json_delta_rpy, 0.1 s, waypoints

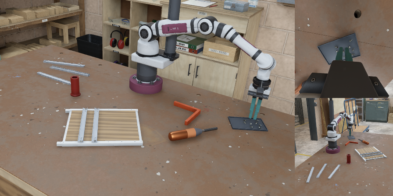R 22 552 37, 0 0 -100, -9 100 0, 8. Camera 1260 739 690, -77 -44 -46, -52 85 6

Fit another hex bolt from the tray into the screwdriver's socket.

{"arm": {"position": {"x": 7.3, "y": 1.5, "z": -15.0}, "rotation": {"roll": -0.1, "pitch": 0.0, "yaw": -2.6}, "grip": 0.11}}
